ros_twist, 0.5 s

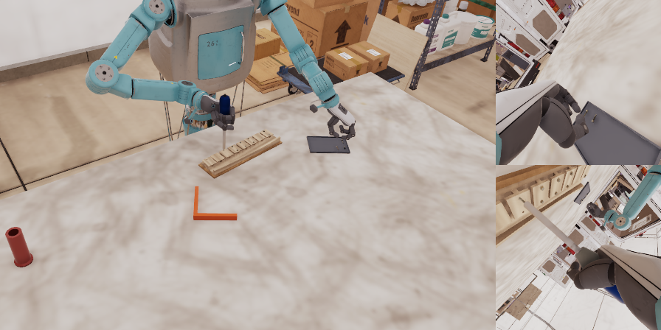R 508 -204 172, 94 -33 -2, 33 94 1, 0, tips 37 63 103, 19 34 73, 6 33 72. L 630 207 43, 0 0 -100, -79 -61 0, 0, tips 18 -36 107, 18 -58 108, 6 -43 74. Base. Camera 1548 -922 1060, -61 47 -64, 57 82 6

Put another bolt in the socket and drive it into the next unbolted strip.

right_twist: {linear: {x: -0.001, y: 0.000, z: -0.006}, angular: {x: 0.00, y: 0.00, z: 0.00}}
right_gripper: {position: 0.000}
right_thumb: {thumb_x: 0.000, thumb_y: 0.000, thumb_z: 0.000}
right_index: {index_x: 0.000, index_y: 0.000, index_z: 0.000}
right_middle: {middle_x: 0.000, middle_y: 0.000, middle_z: 0.000}
left_twist: {linear: {x: 0.000, y: 0.000, z: 0.000}, angular: {x: 0.00, y: 0.00, z: 0.00}}
left_gripper: {position: 0.000}
left_thumb: {thumb_x: 0.000, thumb_y: 0.000, thumb_z: 0.000}
left_index: {index_x: 0.000, index_y: 0.000, index_z: 0.000}
left_middle: {middle_x: 0.000, middle_y: 0.000, middle_z: 0.000}
cmd_vel: {linear: {x: 0.000, y: 0.000}, angular: {z: 0.000}}
